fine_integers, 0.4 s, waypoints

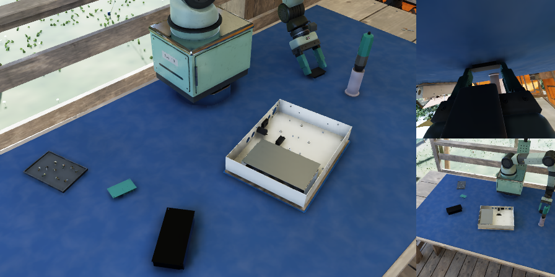R 195 365 20, 70 -10 -71, 14 99 0, 66. Camera 876 -760 830, -55 49 -68, 67 74 0
19479,36494,1991,1649,23532,-664,6560

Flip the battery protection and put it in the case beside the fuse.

19484,36500,2482,1642,23534,-657,5540
